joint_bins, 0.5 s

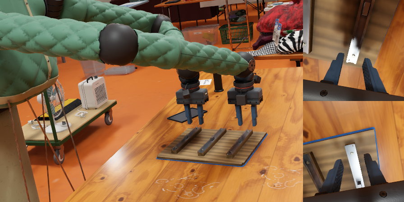R joints 80 0 -107 62 -91 70 -19, 850 203 61, -1 0 -100, 99 -12 -1, 40. L joints 57 52 -82 113 64 -81 -35, 649 234 56, 0 1 -100, -99 11 0, 36. Torso joints 765. Camera 1190 -1274 635, -41 87 -29, 91 38 -15

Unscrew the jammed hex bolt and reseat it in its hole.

128 128 128 128 128 128 128 83 128 128 128 128 128 128 128 83 128
